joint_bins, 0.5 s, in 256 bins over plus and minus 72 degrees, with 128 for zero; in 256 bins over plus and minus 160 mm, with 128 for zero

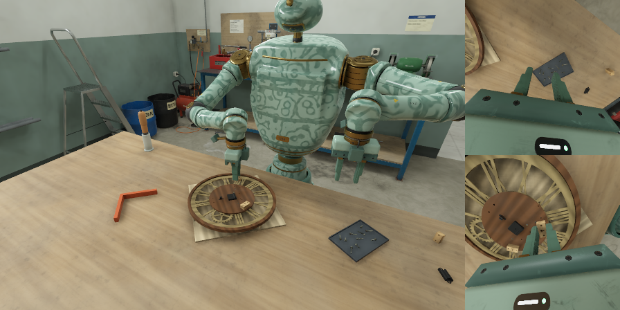R joints 65 20 -68 100 105 -128 12, 455 -64 81, -1 1 -100, -97 -23 0, 16. L joints 87 65 -80 121 121 -112 106, 424 291 173, 0 0 -100, -24 97 0, 39. Torso joints 286. Base. Camera 1098 306 578, -75 -45 -49, -51 86 -1

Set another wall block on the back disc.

126 128 128 127 125 129 126 0 128 128 128 128 128 128 128 91 128 128 128 128
